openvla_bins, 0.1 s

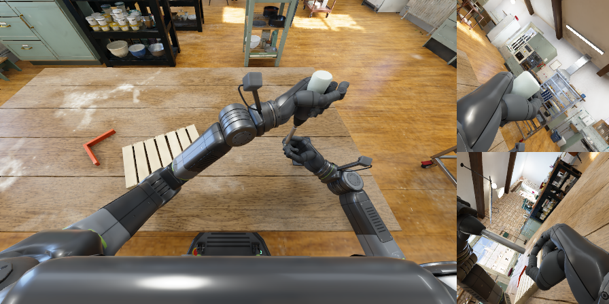R 169 -16 479, -98 -8 -20, -4 -84 54, 0, tips 18 41 106, 19 53 107, 6 45 63, -10 43 56, -22 42 51. L 234 -101 302, 93 27 -26, -35 86 -37, 0, tips 36 -63 103, 20 -35 71, 5 -34 71, -9 -29 67, -21 -28 66. Base. Head 0 53. Camera 1322, 0 -53 -85

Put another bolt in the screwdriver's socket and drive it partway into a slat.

128 128 128 128 128 128 0 128 128 128 128 128 128 128 128 128 128 128 128 128 128 128 127 129 129 128 128 128 0 128 128 128 128 128 128 128 128 128 128 128 128 128 128 128 128 128 128 128 128
